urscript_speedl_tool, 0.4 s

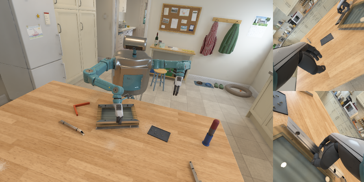R -59 681 759, -8 100 4, 22 5 -97, 10, tips 18 29 107, 18 63 108, 7 45 63. L 376 548 1017, 0 100 -1, 18 0 98, 30, tips 15 -25 124, 24 -69 126, 6 -69 125. Base. Camera 1501, 5 48 87, 99 -10 0

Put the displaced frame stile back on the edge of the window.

speedl(in_tool([0.002, -0.005, 0.044, -0.04, 0.03, 0.00]), a=5) # right
rq_move(255) # right
set_thumb([0.000, 0.000, 0.000]) # right
set_index([0.000, 0.000, 0.000]) # right
set_middle([0.000, 0.000, 0.000]) # right
speedl(in_tool([0.000, 0.000, 0.000, 0.00, 0.00, 0.00]), a=5) # left
rq_move(176) # left
set_thumb([0.000, 0.000, 0.000]) # left
set_index([0.000, 0.000, 0.000]) # left
set_middle([0.000, 0.000, 0.000]) # left
set_base([0.000, 0.000, 0.000])
